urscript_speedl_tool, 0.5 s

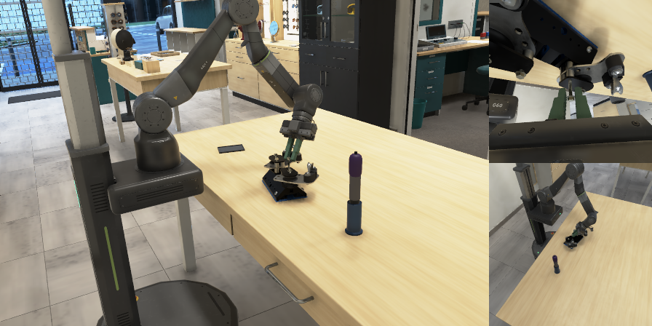R 119 495 1353, -35 77 -53, 83 0 -55, 13. Base. Camera 619, -2 35 94, 100 7 0

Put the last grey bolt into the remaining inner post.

speedl(in_tool([0.000, 0.003, 0.003, 0.00, 0.00, 0.00]), a=5)
rq_move(254)
set_base([0.000, 0.000, 0.000])
